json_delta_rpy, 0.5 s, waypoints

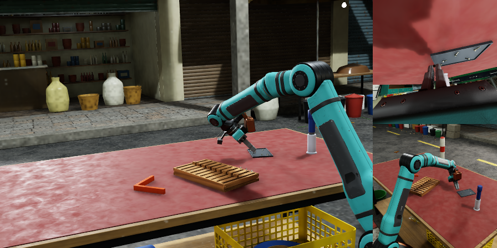R 805 -82 44, -34 -60 -73, 87 -49 0, 6. Base. Camera -666 1140 532, 85 -50 -19, -52 -85 -5

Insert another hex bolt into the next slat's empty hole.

{"arm": {"position": {"x": -75.5, "y": 104.5, "z": 18.5}, "rotation": {"roll": 32.2, "pitch": -16.5, "yaw": 13.5}, "grip": 0.03}, "base": {"forward": 0.1, "left": -0.2, "turn_left": 0.0}}
